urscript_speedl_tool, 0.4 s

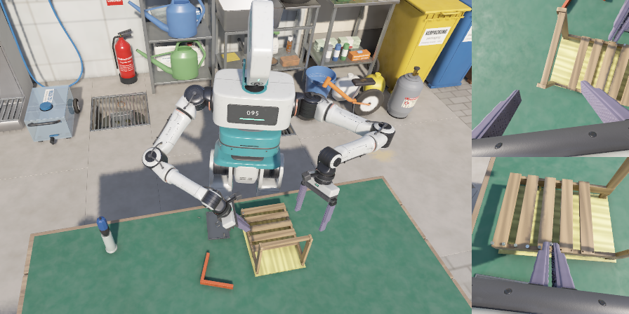R 99 1306 880, 56 82 9, 16 0 -99, 6. L 325 1115 803, -13 95 -28, -58 16 80, 116. Base. Camera 1395, 3 71 71, 100 -4 0

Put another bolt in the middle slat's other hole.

speedl(in_tool([-0.011, -0.001, 0.015, 0.00, 0.00, -0.01]), a=5) # right
rq_move(255) # right
speedl(in_tool([0.000, 0.000, 0.000, 0.00, 0.00, 0.00]), a=5) # left
rq_move(24) # left
set_base([0.000, 0.000, 0.000])
